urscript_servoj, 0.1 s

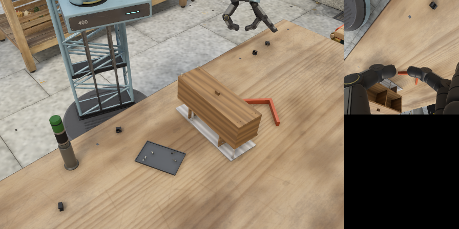R joints -51 33 18 109 -37 45 30, 398 539 950, 25 -10 -96, 44 90 2, 21, tips 0 -23 158, 30 122 159, 0 21 161, -30 123 158. Torso joints 505. Base. Camera 1377 -184 1638, -65 28 -71, 39 92 0
servoj([-0.8840, 0.5777, 0.3112, 1.8957, -0.6385, 0.7865, 0.5164])
rq_move(220)
set_thumb([0.000, -0.023, 0.158])
set_index([0.030, 0.122, 0.159])
set_middle([0.000, 0.021, 0.161])
set_ring([-0.030, 0.123, 0.158])
set_torso([0.505])
set_base([0.000, 0.000, 0.0000])

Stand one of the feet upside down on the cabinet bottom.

servoj([-0.9771, 0.6491, 0.2810, 1.7806, -0.6018, 0.8664, 0.6729])
set_thumb([0.000, -0.024, 0.158])
set_index([0.030, 0.126, 0.156])
set_middle([0.000, 0.021, 0.160])
set_ring([-0.030, 0.125, 0.157])
set_base([0.000, 0.000, -0.0002])
